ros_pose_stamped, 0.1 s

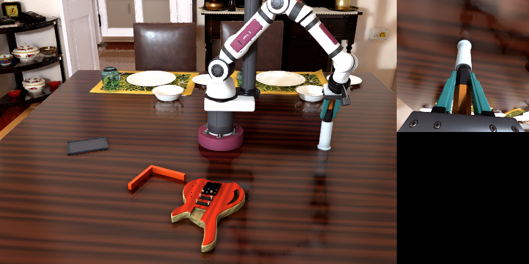R 36 382 890, -43 -2 -90, 3 -100 0, 27. Camera 1430 4 1467, -90 -6 -42, -6 100 -1
pose: {position: {x: 0.0361, y: 0.3823, z: 0.8895}, orientation: {x: 0.976, y: 0.016, z: -0.218, w: 0.005}}
gripper: {position: 0.0273}

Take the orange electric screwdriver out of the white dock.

pose: {position: {x: 0.0361, y: 0.3822, z: 0.8906}, orientation: {x: 0.976, y: 0.016, z: -0.218, w: 0.006}}
gripper: {position: 0.0172}
